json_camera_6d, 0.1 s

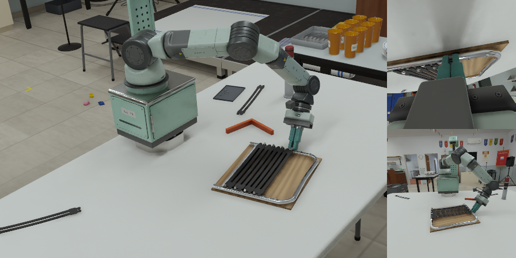R 355 60 1891, -22 97 -7, 87 17 -46, 6. Camera 1006, -8 -88 -47
{"arm": {"position": [0.355, 0.060, 1.891], "rotation": [0.439, 0.160, 0.884, 0.871, 0.168, -0.462], "gripper": 0.006}}

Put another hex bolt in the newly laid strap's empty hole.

{"arm": {"position": [0.355, 0.060, 1.891], "rotation": [0.438, 0.160, 0.884, 0.871, 0.169, -0.462], "gripper": 0.006}}
